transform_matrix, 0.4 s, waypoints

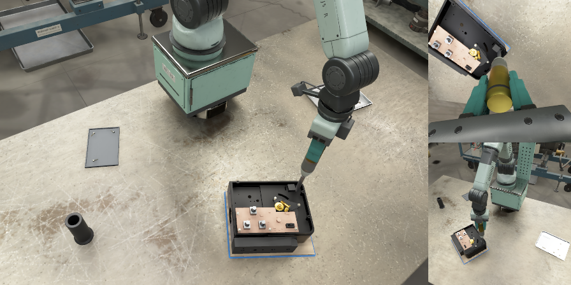R 468 -3 239, 8 0 -100, -35 94 -3, 33. Camera 662 -489 829, -46 40 -80, 57 82 8
matrix: -0.934 -0.348 0.082 0.468 -0.349 0.937 0.003 -0.003 -0.078 -0.026 -0.997 0.239; gripper: 0.033

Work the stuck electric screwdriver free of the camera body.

matrix: -0.935 -0.348 0.073 0.467 -0.348 0.937 0.004 -0.004 -0.070 -0.021 -0.997 0.231; gripper: 0.000
